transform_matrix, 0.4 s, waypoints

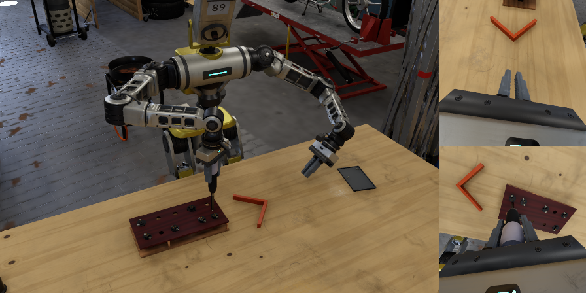R 443 -168 974, -2 -1 -100, 50 -87 0, 34. L 433 221 856, 0 -70 -71, -99 10 -10, 10. Base. Camera 1428 -606 1794, -76 36 -55, 42 91 0
right matrix: 0.868 0.496 -0.017 0.443 0.496 -0.868 -0.009 -0.168 -0.019 0.000 -1.000 0.974; gripper: 0.034
left matrix: -0.136 -0.991 0.000 0.433 -0.708 0.097 -0.699 0.221 0.693 -0.096 -0.715 0.856; gripper: 0.010
base: 0.000 0.000 0.000

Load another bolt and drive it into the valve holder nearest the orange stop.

right matrix: 0.868 0.497 -0.014 0.444 0.497 -0.868 -0.010 -0.169 -0.017 0.001 -1.000 0.975; gripper: 0.025
left matrix: -0.196 -0.981 0.001 0.427 -0.861 0.171 -0.480 0.324 0.470 -0.094 -0.877 0.847
